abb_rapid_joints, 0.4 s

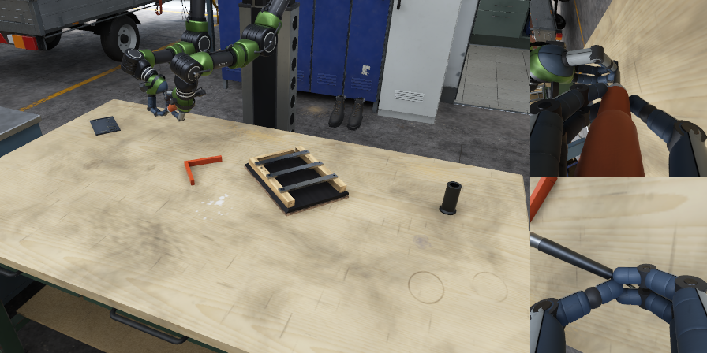R joints 13 3 94 62 -99 76, 518 -164 93, 23 36 -90, 13 -93 -34, 0, tips 0 -4 128, 12 4 130, -12 4 130. L joints -17 36 58 16 -97 -103, 575 -83 160, -44 -71 -56, 30 47 -83, 19, tips 0 17 144, 12 -20 146, -12 -19 146. Torso joints 658. Base. Camera 1759 776 764, -78 -33 -53, -39 92 0
T_ROB_R: MoveAbsJ [12.8,3.3,93.9,62.0,-99.3,75.5], vmax, fine, tool0;
T_ROB_R: g_MoveTo 0.0;
T_ROB_R: Set_thumb [0.0,-4.4,127.8];
T_ROB_R: Set_index [11.5,3.7,130.3];
T_ROB_R: Set_middle [-11.5,3.6,129.8];
T_ROB_L: MoveAbsJ [-17.4,36.2,57.8,15.8,-97.2,-103.1], vmax, fine, tool0;
T_ROB_L: g_MoveTo 19.2;
T_ROB_L: Set_thumb [0.0,16.8,144.3];
T_ROB_L: Set_index [11.5,-20.1,145.9];
T_ROB_L: Set_middle [-11.5,-18.9,146.2];
Set_torso [657.8];
Set_base [0.0,0.0,0.0];

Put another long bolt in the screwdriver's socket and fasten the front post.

T_ROB_R: Set_thumb [0.0,-3.2,127.3];
T_ROB_R: Set_index [11.5,2.3,129.6];
T_ROB_R: Set_middle [-11.5,2.3,129.4];
T_ROB_L: MoveAbsJ [-17.0,32.8,63.1,19.1,-90.0,-114.7], vmax, fine, tool0;
T_ROB_L: g_MoveTo 4.3;
T_ROB_L: Set_thumb [0.0,-5.0,133.7];
T_ROB_L: Set_index [11.5,-2.7,139.7];
T_ROB_L: Set_middle [-11.5,-0.6,139.2];
Set_base [0.0,-0.1,0.0];
